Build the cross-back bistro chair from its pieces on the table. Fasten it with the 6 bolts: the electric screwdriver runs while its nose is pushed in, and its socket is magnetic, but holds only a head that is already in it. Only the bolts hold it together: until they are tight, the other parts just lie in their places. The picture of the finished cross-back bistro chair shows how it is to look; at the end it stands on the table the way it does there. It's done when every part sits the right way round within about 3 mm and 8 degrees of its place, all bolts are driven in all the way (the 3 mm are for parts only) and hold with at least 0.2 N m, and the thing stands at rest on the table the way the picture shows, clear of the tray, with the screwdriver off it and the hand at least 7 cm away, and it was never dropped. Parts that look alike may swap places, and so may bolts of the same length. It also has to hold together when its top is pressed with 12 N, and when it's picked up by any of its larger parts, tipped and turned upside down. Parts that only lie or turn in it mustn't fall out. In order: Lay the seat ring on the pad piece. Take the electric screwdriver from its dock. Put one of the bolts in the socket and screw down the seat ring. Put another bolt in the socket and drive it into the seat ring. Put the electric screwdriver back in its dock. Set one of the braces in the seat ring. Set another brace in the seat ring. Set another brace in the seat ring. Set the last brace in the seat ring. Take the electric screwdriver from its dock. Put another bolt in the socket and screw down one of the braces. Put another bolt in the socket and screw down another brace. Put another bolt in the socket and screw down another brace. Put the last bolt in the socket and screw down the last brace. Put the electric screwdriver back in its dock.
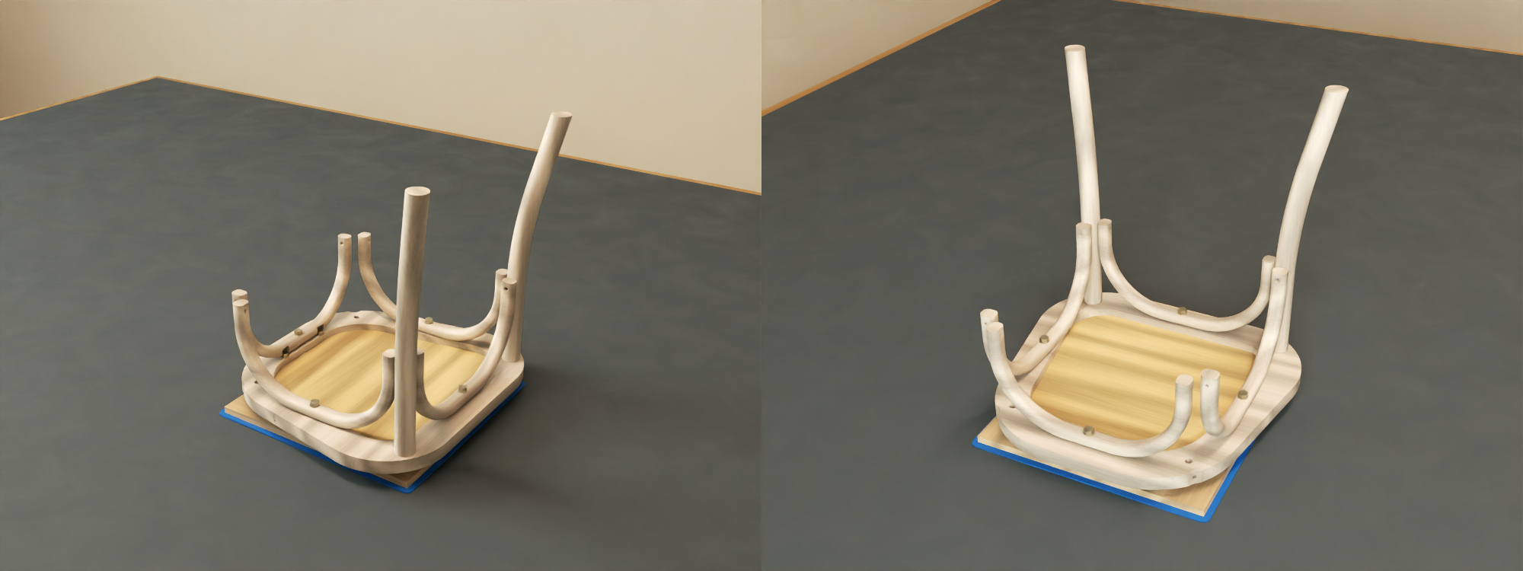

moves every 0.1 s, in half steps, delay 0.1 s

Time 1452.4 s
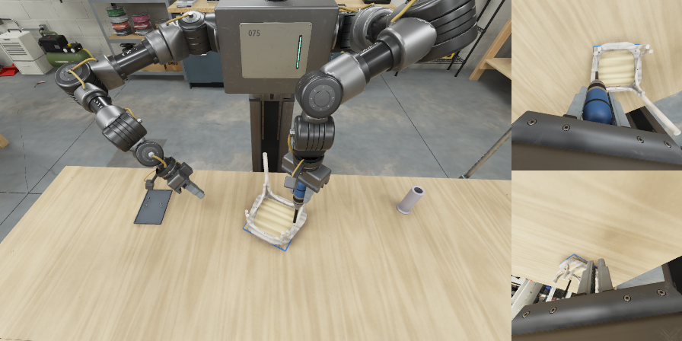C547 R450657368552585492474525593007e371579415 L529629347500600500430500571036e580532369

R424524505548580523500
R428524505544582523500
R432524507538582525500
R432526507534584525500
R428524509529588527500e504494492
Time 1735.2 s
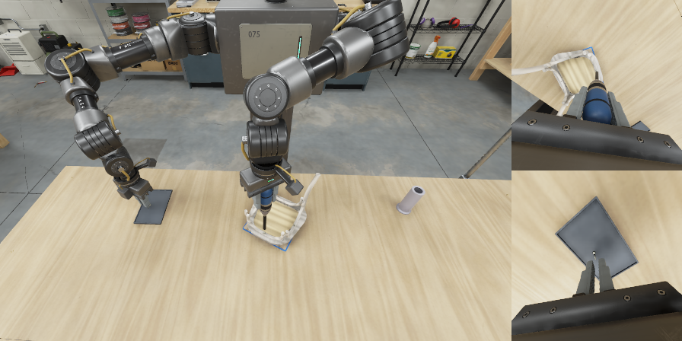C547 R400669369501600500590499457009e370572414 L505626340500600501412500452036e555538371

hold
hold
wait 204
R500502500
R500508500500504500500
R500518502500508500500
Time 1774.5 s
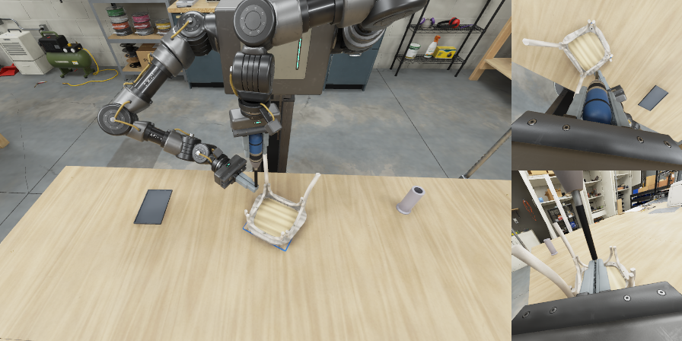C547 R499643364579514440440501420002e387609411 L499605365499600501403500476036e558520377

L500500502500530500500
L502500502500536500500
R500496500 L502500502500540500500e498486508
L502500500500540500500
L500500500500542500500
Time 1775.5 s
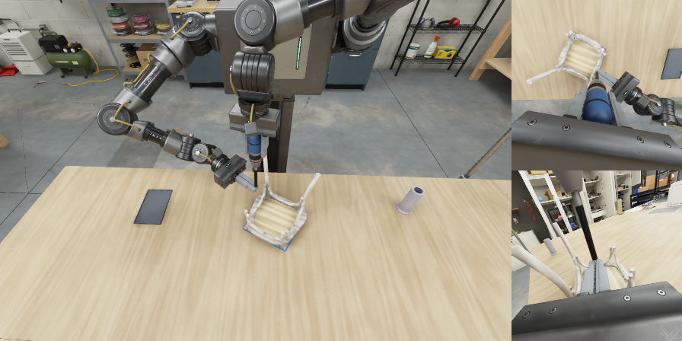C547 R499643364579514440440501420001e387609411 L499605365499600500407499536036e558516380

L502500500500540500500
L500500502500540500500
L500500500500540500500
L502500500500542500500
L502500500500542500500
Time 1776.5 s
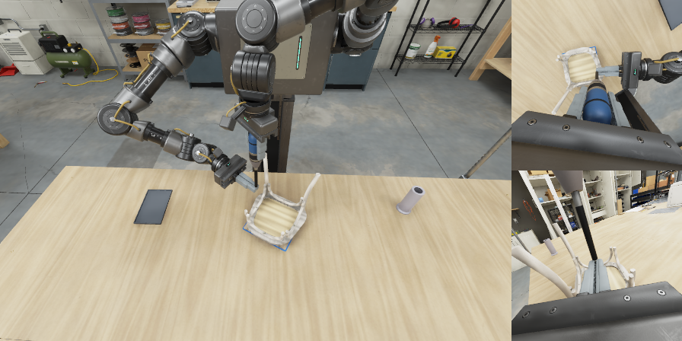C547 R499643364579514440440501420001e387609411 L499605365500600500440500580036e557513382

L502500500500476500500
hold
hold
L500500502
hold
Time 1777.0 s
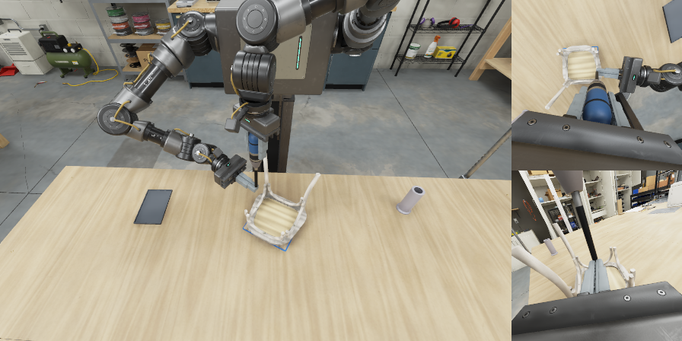C547 R499643364579514440440501420001e387609411 L499605365499600500431499572036e557513382

hold
hold
hold
hold
hold
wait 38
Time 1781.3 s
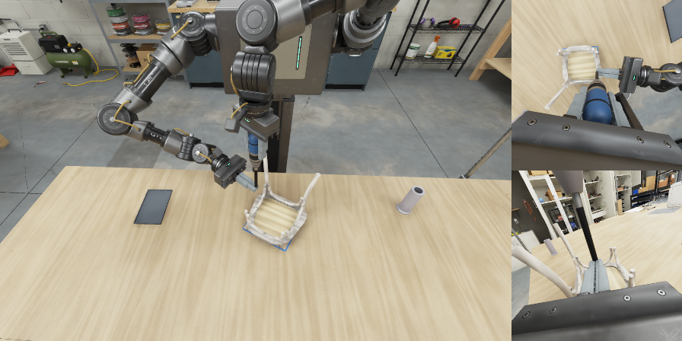C547 R499643364579513440440501420000e387609411 L499605365499600500431500572036e557513381

hold
hold
hold
hold
hold
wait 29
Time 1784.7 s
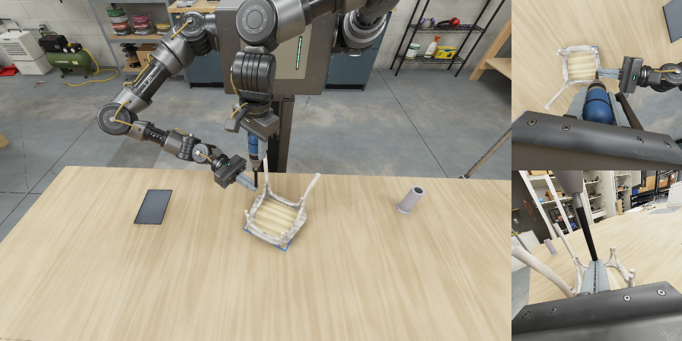C547 R499643364579513440440501420000e387609411 L499605365499600500431500572036e557513381

hold
hold
hold
hold
hold
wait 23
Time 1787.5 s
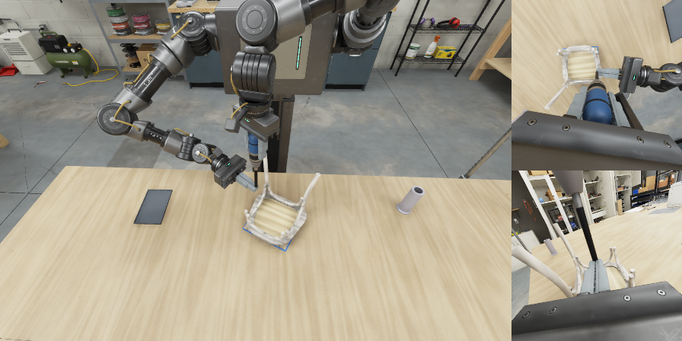C547 R499643364579513440440501420000e387609411 L499605365499600500431500572036e557513381

hold
hold
hold
hold
hold
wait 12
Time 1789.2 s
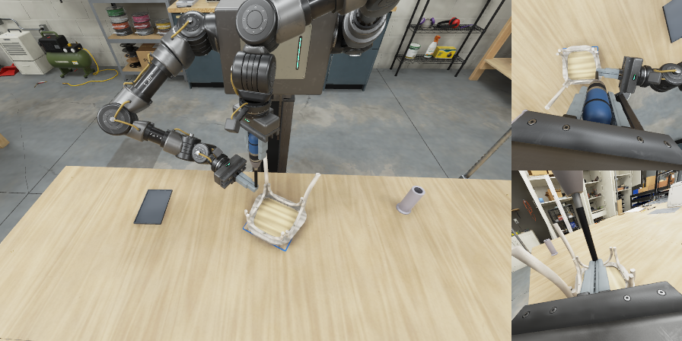C547 R499643364579513440440501420000e387609411 L499605365499600500431499572036e557513381

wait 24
R500500500500500500514
R500500500500500500510
hold
hold
hold
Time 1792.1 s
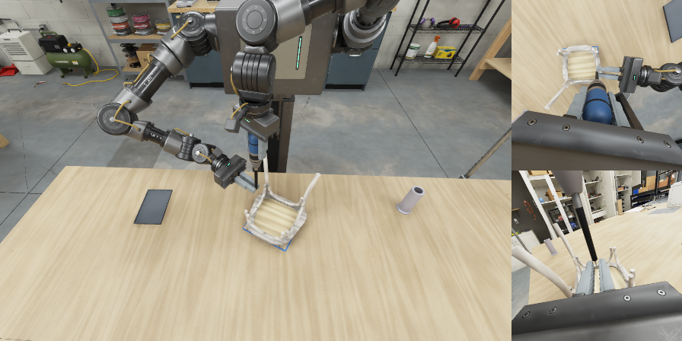C547 R499643364579513440440501420011e387609411 L499605365500600500431500572036e557513381

hold
R498500504
R494500508
R484498514
R468492523e472484519
R449482529 L502498502
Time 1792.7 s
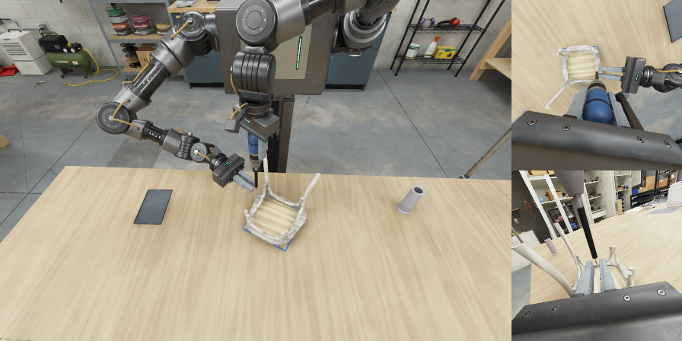C547 R497643366579513440440501420011e385609412 L499605365500600500431500572036e557513381

R429464527500500502500 L508504504
R418450524 L518514506
R411442526 L534530513
R411440530500500500500 L550544515
R413440528e438416583 L566554519
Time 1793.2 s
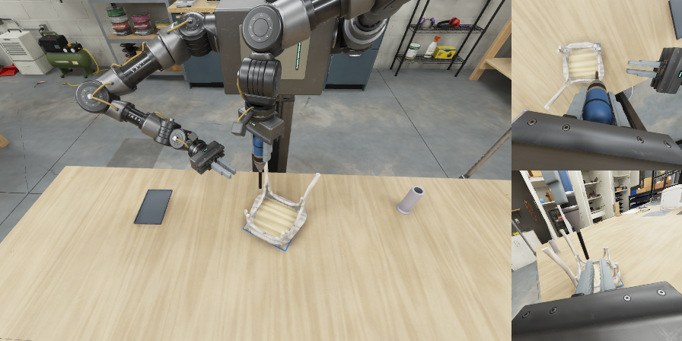C547 R476631373579514440439500421011e367593428 L505611367500600500431500572036e562516379

R423448527 L572558521
R444462519500500500500 L574560521
R464478511 L568560519e546532481
R484488504 L552552515
L534540509
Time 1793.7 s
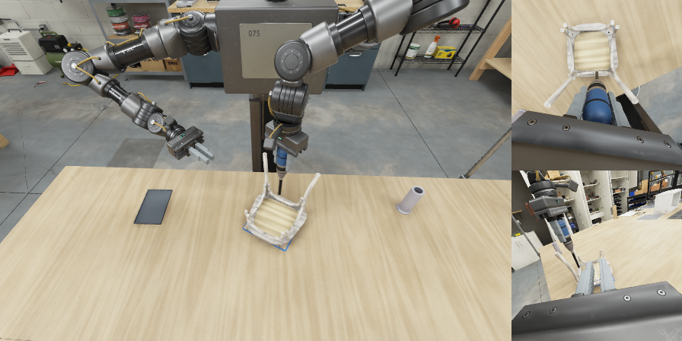C547 R464623377579515440439500421011e360581442 L521625371500600500431500572036e574523373

L516524504
L506512500
L500504500
hold
hold
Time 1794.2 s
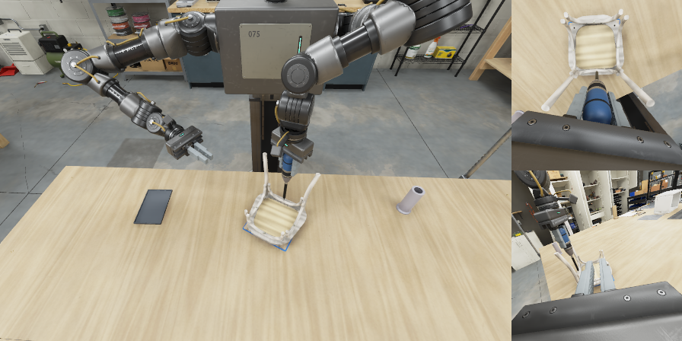C547 R463623377579514440439500421011e360581442 L523629372500600500431500572036e575526372

hold
hold
hold
hold
hold
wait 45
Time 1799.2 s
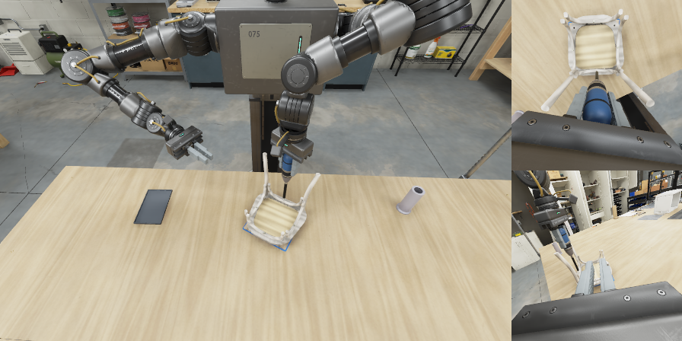C547 R463623377579515440439500421011e360581442 L523629372500600500431500572036e575526372

hold
hold
hold
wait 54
L500500500
L500502500
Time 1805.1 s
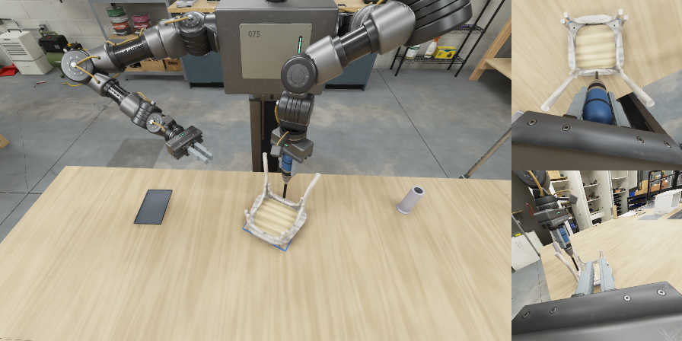C547 R463623377579515440439500421011e360581442 L523629372500600500431500572036e575526372

L502504500
L500504500
L500502500
L500502500
hold
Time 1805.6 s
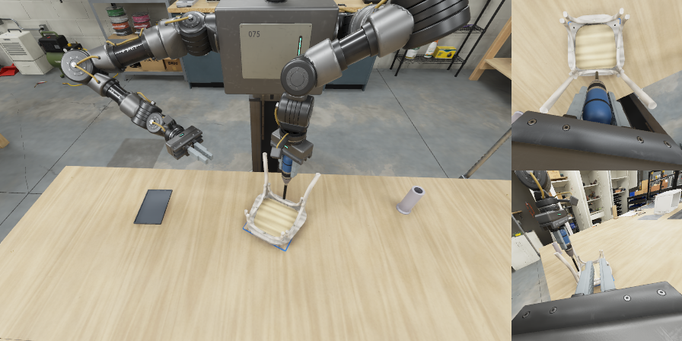C547 R463623377579515440439500421011e360581442 L523631371500600500431500572036e575527371

L500500500
hold
hold
hold
hold
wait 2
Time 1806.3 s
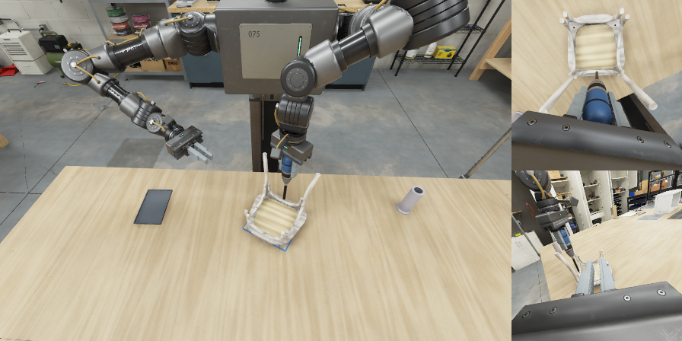C547 R463623377579515440439500421011e360581442 L523631371500600500431500572036e575527371

hold
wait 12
L502498502
L502502502
L502504502
L500506500
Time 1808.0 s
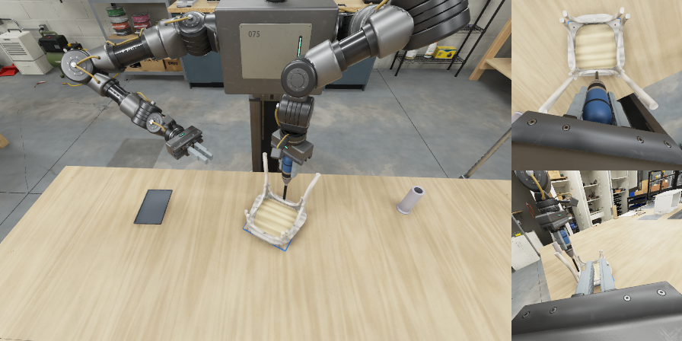C547 R463623377579515440439500421011e360581442 L523632372500600500431500572036e575528371

L500504500
L500502500
L500502502
hold
hold
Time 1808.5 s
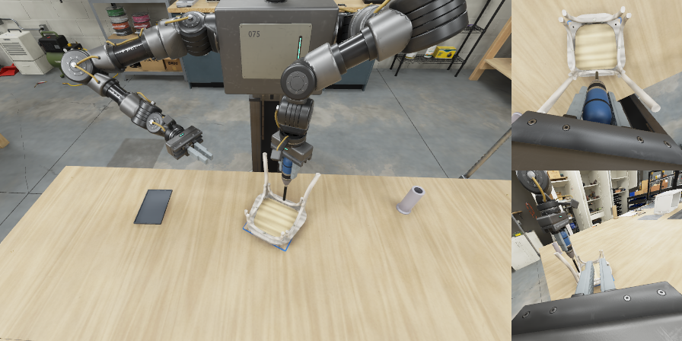C547 R464623377579515440439500421011e360581442 L523633372500600500431500572036e575528371

hold
hold
hold
hold
hold
hold
hold
hold
hold
hold
hold
hold
hold
hold
hold
hold
hold
hold
hold
hold
hold
hold
hold
hold
hold
hold
L500502500
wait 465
L500504502
L500506500
L500508500
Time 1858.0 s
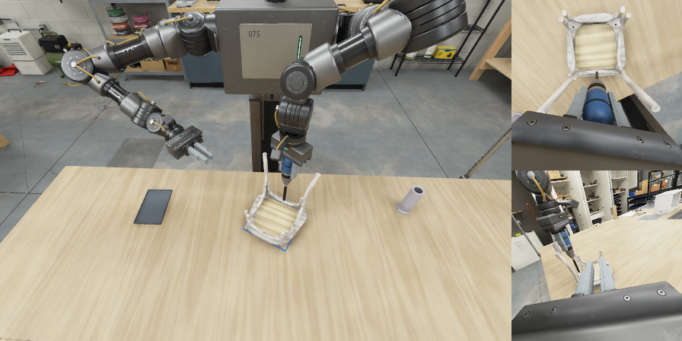C547 R464623377579514440439500421011e360581442 L523633372500600500431500572036e574529371

L500510500
L502512500
L502512500
hold
hold
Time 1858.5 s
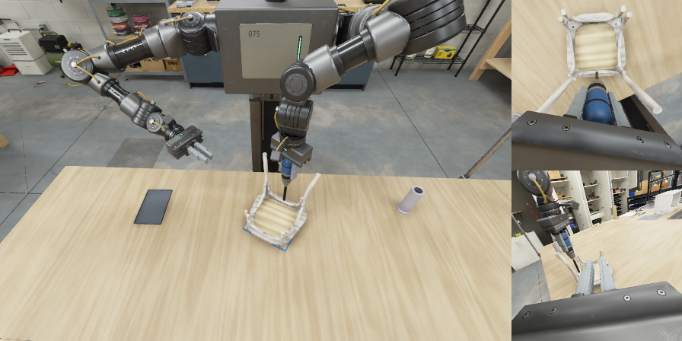C547 R463623377579514440439500421011e360581442 L523634372500600500431500572036e574529370

L500510500
hold
hold
L502510500
hold
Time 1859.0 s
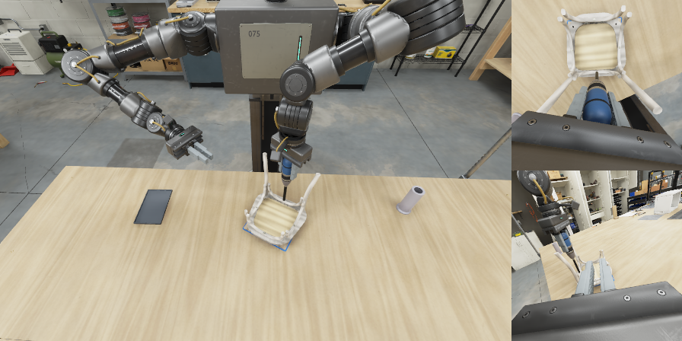C547 R463623377579514440439500421011e360581442 L523634372500600500431500572036e574530370

L502510500
hold
hold
L500510500
hold
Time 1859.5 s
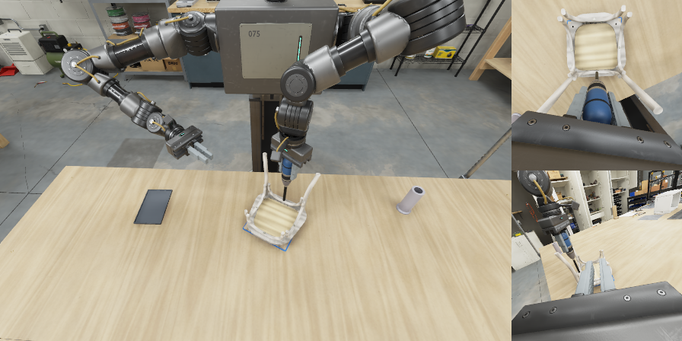C547 R463623377579514440439500421011e360581442 L523634372500600500431500572036e574530370

hold
hold
hold
hold
L502510500
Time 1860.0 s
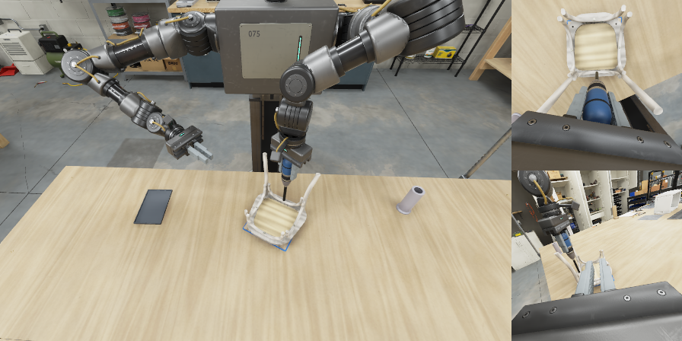C547 R463623377579514440439500421011e360581442 L523634372500600500431500572036e574530370

hold
hold
hold
L500510498
hold
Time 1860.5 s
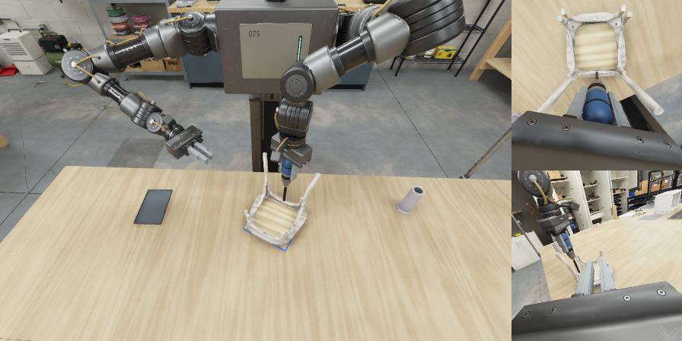C547 R463623377579514440439500421011e360581442 L523634372500600500431500572036e574530370

hold
L500510500
hold
hold
L500510500
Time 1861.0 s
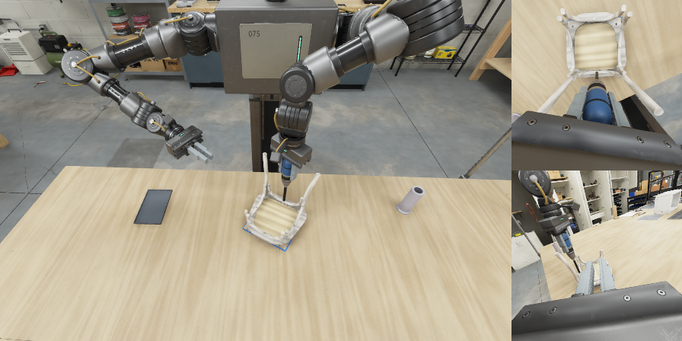C547 R464623377579514440439500421011e360581442 L523634371500600500431500572036e574530370

hold
hold
L502510500
L502512500
hold
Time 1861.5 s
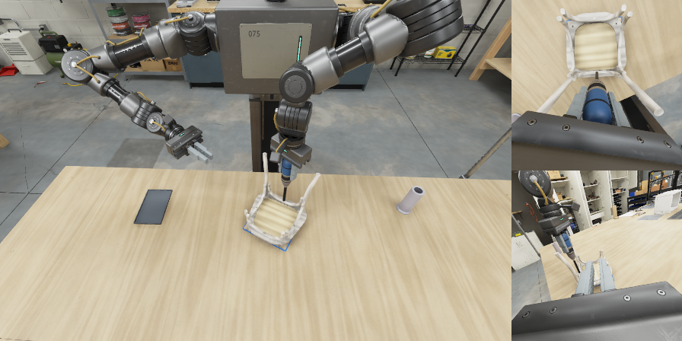C547 R463623377579514440439500421011e360581442 L523635372500600500431500572036e574530370

hold
hold
L500512500
hold
hold
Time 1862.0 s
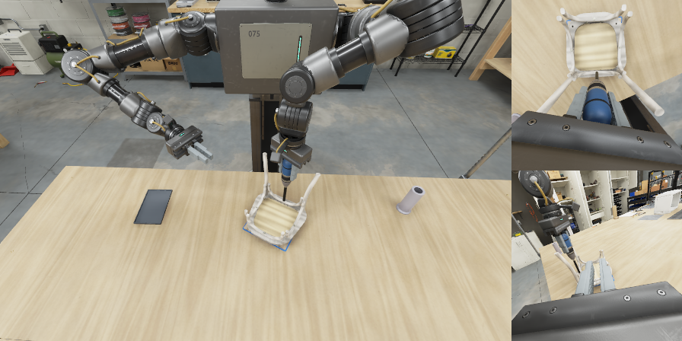C547 R463623377579514440439500421011e360581442 L523635372500600500431500572036e574530370

hold
L502512500
hold
hold
hold
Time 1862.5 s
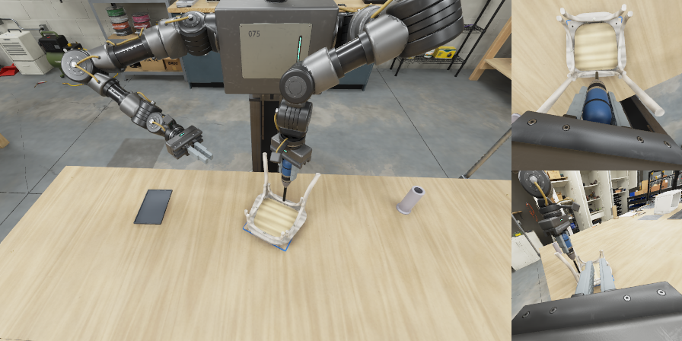C547 R463623377579514440439500421011e360581442 L523635372500600500431500572036e574530370

hold
L502512500
hold
hold
hold
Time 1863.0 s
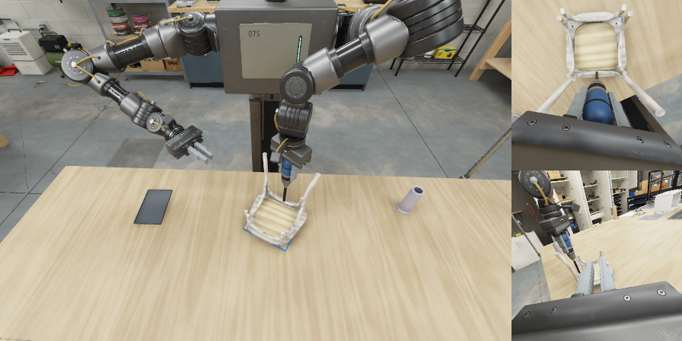C547 R463623377579514440439500421011e360581442 L523635372500600500431500572036e574531370

hold
hold
hold
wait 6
L500506500
L500472500e502474510
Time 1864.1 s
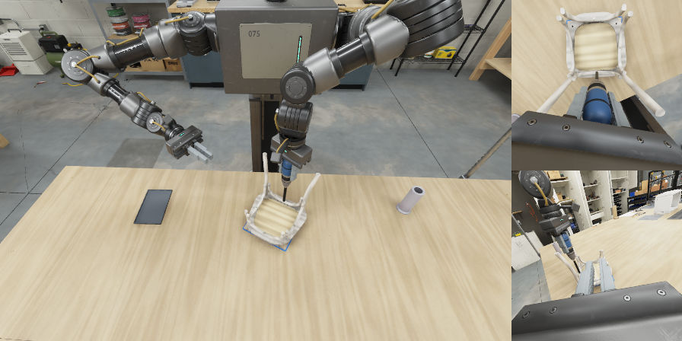C547 R463623377579514440439500421011e360581442 L523635372500600500431500572036e574531370

L500440502
L500442502
hold
hold
hold
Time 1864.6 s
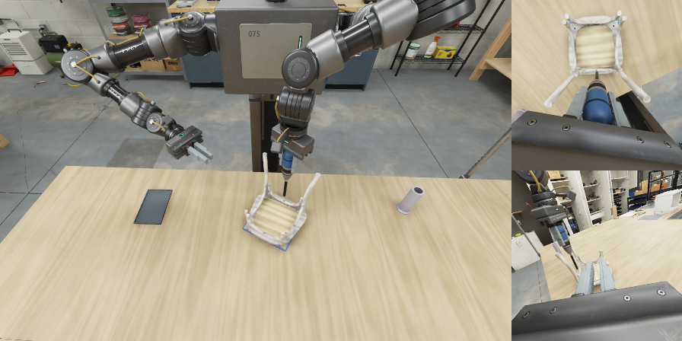C547 R464623377579514440439500421011e360581442 L523627372500600500431500572036e576524373

hold
hold
hold
hold
hold
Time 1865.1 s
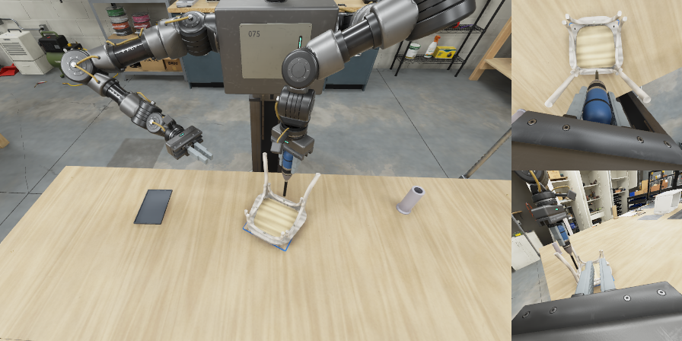C547 R463623377579514440439500421011e360581442 L523627372500600500431500572036e576524373

hold
hold
hold
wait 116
L502496500
L512488500500496500500
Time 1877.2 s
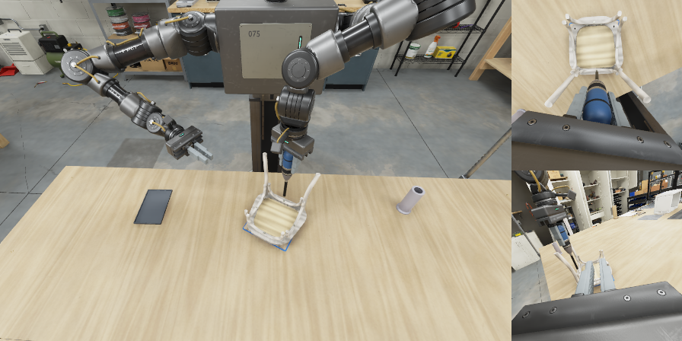C547 R463623377579515440439500421011e360581442 L523627372500600500431500572036e576524373

L526478499500494500500
L546458497500490500500
L566442493500486500500
L580428492500480500500
L586428496502478500500e591450542
